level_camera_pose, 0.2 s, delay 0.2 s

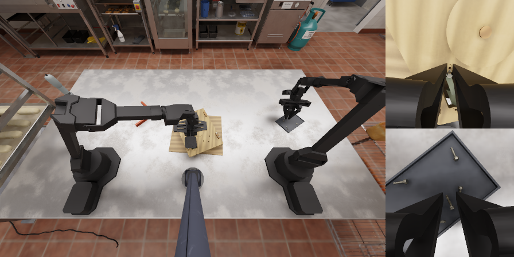R 561 624 438, -2 90 -44, -100 0 6, 14. L -9 593 302, 2 100 2, 100 -3 4, 6. Head 0 60. Camera 1412, 0 87 50, 100 0 0
R640656360498590456400500506014 L498648325502600502600497504006 E500500

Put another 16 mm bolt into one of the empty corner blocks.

R640658360498590456400500506015 L498649326503600502600497504000
